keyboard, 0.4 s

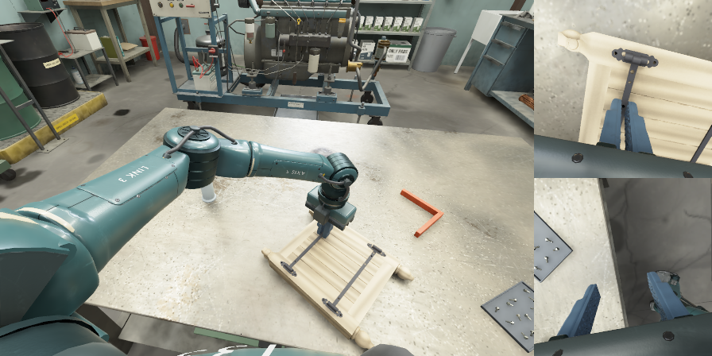R 453 476 58, 14 99 -2, -12 0 -99, 60. L 151 536 400, -1 100 0, 70 0 -71, 7. Base. Head 25 41. Camera 583, 0 66 75, 100 0 0

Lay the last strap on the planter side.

L> f5 x6
